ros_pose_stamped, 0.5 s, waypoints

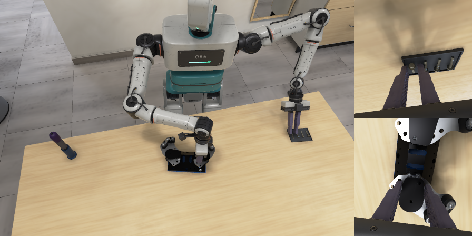R 479 -14 94, 1 0 -100, -99 10 -1, 46. L 333 505 24, 67 2 -74, -3 100 0, 20. Base. Camera 926 -127 1114, -54 1 -84, 4 100 -1
right_pose: {position: {x: 0.4793, y: -0.0144, z: 0.0940}, orientation: {x: -0.670, y: 0.743, z: -0.002, w: 0.003}}
right_gripper: {position: 0.0457}
left_pose: {position: {x: 0.3335, y: 0.5054, z: 0.0239}, orientation: {x: -0.014, y: 0.934, z: 0.004, w: 0.357}}
left_gripper: {position: 0.0198}
base: {forward: 0.0000, left: 0.0000, turn_left: 0.000}

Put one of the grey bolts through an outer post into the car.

right_pose: {position: {x: 0.4794, y: -0.0145, z: 0.0940}, orientation: {x: -0.670, y: 0.743, z: -0.003, w: 0.003}}
right_gripper: {position: 0.0607}
left_pose: {position: {x: 0.3335, y: 0.5052, z: 0.0239}, orientation: {x: -0.014, y: 0.934, z: 0.004, w: 0.357}}
left_gripper: {position: 0.0000}
base: {forward: -0.0001, left: 0.0001, turn_left: 0.000}
